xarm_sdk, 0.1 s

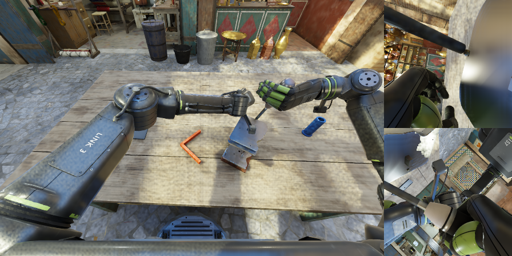R 474 -225 309, 67 73 -8, -72 64 -26, 0, tips 15 42 123, 21 49 125, 4 45 122, -12 47 122, -28 50 109. L 591 -216 144, 60 14 -79, -47 86 -21, 5, tips 18 -33 107, 18 -61 108, 7 -44 74, -10 -40 66, -21 -39 59. Base. Head 0 50. Camera 100 -4 570, 64 0 -77, 0 -100 0
right.set_servo_cartesian([474.0, -225.4, 309.2, -106.5, 74.0, -58.5])
right.set_gripper_position(0)
right.move_thumb(15.4, 42.1, 122.6)
right.move_index(20.9, 48.7, 124.8)
right.move_middle(4.4, 45.3, 121.8)
right.move_ring(-12.2, 47.0, 121.6)
right.move_little(-27.6, 50.0, 108.6)
left.set_servo_cartesian([590.6, -215.7, 143.7, -165.3, 35.3, -142.9])
left.set_gripper_position(43)
left.move_thumb(17.6, -32.7, 106.7)
left.move_index(18.0, -61.4, 107.8)
left.move_middle(6.6, -43.8, 74.4)
left.move_ring(-10.0, -40.2, 66.0)
left.move_little(-20.9, -38.7, 59.2)
base.move(0.0, 0.0, 0.0)
head.move(0.0, 50.0)

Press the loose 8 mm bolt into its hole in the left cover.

right.set_servo_cartesian([474.2, -225.6, 311.4, -106.2, 73.9, -58.4])
right.move_thumb(22.6, 66.0, 111.6)
right.move_index(18.3, 21.7, 108.8)
right.move_middle(4.7, 43.7, 120.8)
right.move_little(-27.3, 49.7, 108.6)
left.set_servo_cartesian([590.4, -215.7, 143.8, -165.3, 35.3, -142.8])
left.set_gripper_position(40)
left.move_thumb(17.6, -33.5, 107.1)
left.move_index(17.9, -61.3, 107.8)
left.move_middle(6.6, -43.9, 74.6)
left.move_ring(-10.1, -40.2, 65.3)
left.move_little(-20.6, -38.6, 59.2)
base.move(-0.1, -0.1, 0.0)
